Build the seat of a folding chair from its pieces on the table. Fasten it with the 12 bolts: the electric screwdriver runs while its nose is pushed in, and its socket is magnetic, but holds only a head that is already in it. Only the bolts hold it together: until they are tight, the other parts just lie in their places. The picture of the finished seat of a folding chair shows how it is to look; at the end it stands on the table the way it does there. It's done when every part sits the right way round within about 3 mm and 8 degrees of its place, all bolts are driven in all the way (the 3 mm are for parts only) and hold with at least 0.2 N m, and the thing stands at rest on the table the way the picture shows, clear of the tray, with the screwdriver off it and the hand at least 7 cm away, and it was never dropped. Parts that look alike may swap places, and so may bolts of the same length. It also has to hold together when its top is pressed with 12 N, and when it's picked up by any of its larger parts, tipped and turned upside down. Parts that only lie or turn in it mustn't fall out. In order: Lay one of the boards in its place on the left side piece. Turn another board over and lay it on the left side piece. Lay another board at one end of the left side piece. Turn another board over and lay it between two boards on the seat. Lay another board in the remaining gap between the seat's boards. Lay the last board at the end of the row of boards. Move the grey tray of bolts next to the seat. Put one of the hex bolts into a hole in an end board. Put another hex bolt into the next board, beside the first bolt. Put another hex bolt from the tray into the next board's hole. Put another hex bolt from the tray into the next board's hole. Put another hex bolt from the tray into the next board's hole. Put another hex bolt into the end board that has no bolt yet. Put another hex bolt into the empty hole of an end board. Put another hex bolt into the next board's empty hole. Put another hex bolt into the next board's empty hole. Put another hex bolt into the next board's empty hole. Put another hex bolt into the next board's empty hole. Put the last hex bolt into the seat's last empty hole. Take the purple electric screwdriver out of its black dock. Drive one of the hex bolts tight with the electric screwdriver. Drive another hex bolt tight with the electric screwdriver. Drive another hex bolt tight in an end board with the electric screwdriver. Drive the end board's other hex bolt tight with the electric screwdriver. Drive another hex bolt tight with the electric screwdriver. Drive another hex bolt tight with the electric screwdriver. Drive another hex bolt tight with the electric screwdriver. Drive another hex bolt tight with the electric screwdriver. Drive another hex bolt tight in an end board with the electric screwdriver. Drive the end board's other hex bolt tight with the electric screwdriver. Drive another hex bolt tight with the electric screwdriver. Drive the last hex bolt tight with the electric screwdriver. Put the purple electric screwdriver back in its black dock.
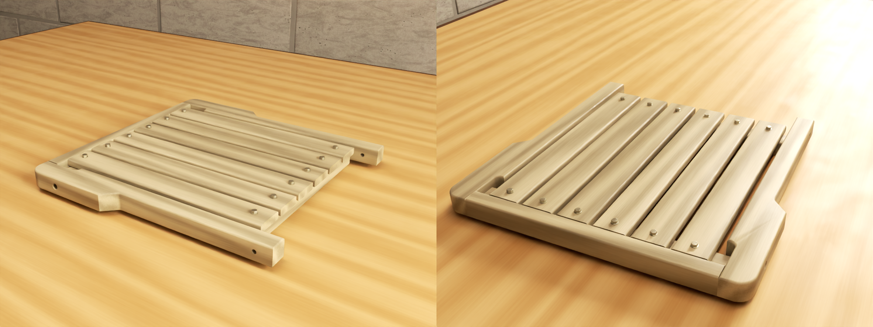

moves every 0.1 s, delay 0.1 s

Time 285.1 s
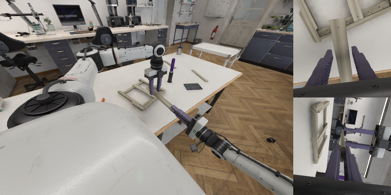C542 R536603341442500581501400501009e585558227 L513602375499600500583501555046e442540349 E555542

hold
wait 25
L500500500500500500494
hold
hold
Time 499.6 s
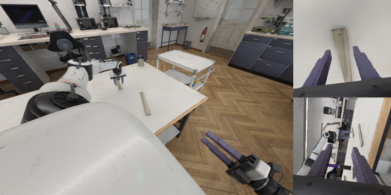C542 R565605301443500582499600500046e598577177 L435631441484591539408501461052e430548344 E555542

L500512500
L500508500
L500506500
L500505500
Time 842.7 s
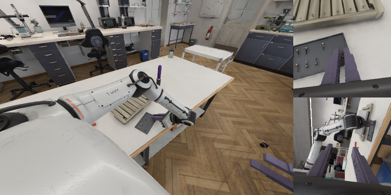C542 R589590273422500563500600499046e617559168 L512641353440564549565502576010e491552325 E538542

hold
L500501500
L500501500500500499497
L500501500500500499505
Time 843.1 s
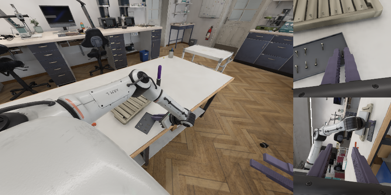C542 R589590273422500563500600499046e617559168 L512641353442564551567502575010e491552325 E538542

hold
hold
L500501500500500500505
hold
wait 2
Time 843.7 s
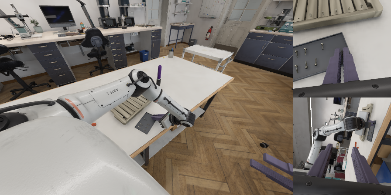C542 R589590273422500563500600499046e617559168 L512641353442564551566501575006e491552326 E538542

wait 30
L500499500499500500500
L498491500498501499500
L494481501496502496500
L484482502489503490500
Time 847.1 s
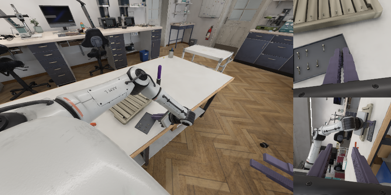C542 R589590273422500563500600499046e617559168 L511638353444566550568502574006e489550327 E538542

L475489503482504485500
L470494502479506482500e418472524
L469496501478506480500
L469497500477506480500
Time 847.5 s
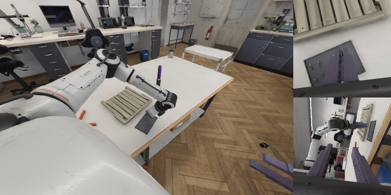C542 R590591273422500563500600499046e617559168 L500635354466588533574503567006e462539338 E538542

L469497500476507481500
L469495500476507482500
L468494500476506483500
L468493500476506484500
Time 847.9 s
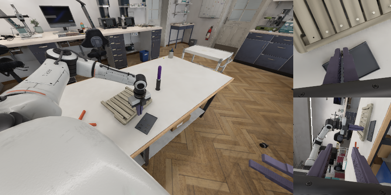C542 R589591273422500563500600499046e617559168 L486633354495600501581503558006e425537335 E538542

L468493500476507484500
L469493499477507485500
L473494499479506486500
L481498499484505489500
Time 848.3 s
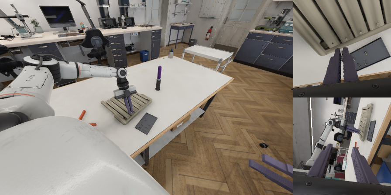C542 R590591273422500563500600499046e617559168 L472630354517592465587502549006e410540328 E538542

L488503500490504493500
L494507500495502497500
L497508500
L499506500
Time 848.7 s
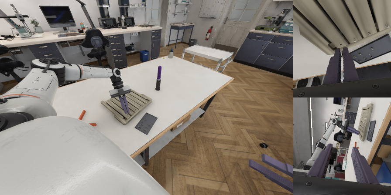C542 R589591273422500563500600499046e617559168 L467631354524584452589500546006e412543329 E538542

L500505500
hold
hold
hold
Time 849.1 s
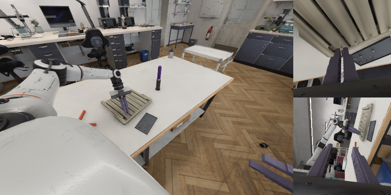C542 R589591273422500563500600499046e617559168 L467633354524585452589500545006e413544329 E538542

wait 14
L500501500
L500504500
L501507500
L500507499
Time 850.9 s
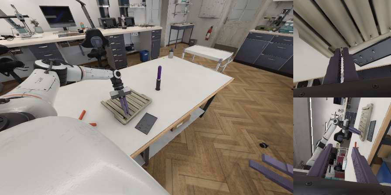C542 R589591273422500563500600499046e617559168 L467634354524585452589500545006e413544329 E538542

L500505499
L500503500
hold
L500501500
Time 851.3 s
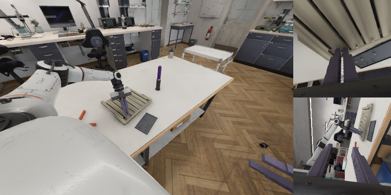C542 R589591273422500563500600499046e617559168 L467636354524585453589500546006e414545329 E538542

L500501500
L500502500
hold
L500501500
L500501500
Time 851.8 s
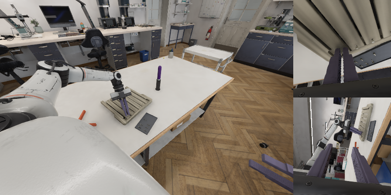C542 R589591273422500563500600499046e617559168 L467636354524585453589500545006e414545330 E538542

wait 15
L500501500
hold
L500501500500500500514
L500501500500500500507
hold
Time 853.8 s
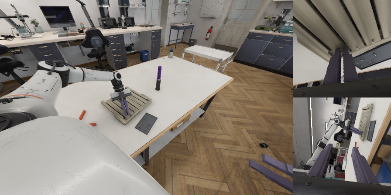C542 R589591273422500563500600499046e617559168 L467637354524585453589500545006e414545330 E538542

hold
L499501500500500500496
hold
L500501500
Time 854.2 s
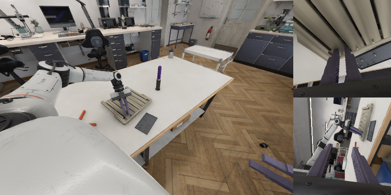C542 R589591273422500563500600499046e617559168 L467637354524585452589500545013e414545330 E538542

hold
L500501500500500500497
hold
hold
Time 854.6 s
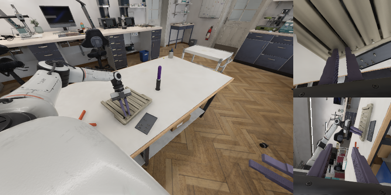C542 R589591273422500563500600499046e617559168 L467637354524585453589500545016e414545330 E538542

L500501500500500500507
hold
hold
hold
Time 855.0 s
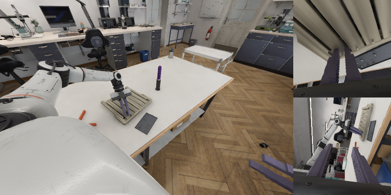C542 R589591273422500563500600499046e617559168 L467637354524585452589500545013e414545330 E538542

hold
hold
hold
hold
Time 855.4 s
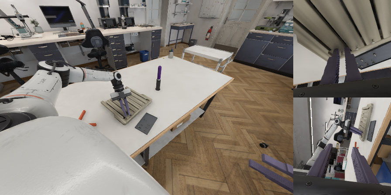C542 R589591273422500563500600499046e617559168 L467637354524585452589500545013e414545330 E538542

hold
hold
hold
hold
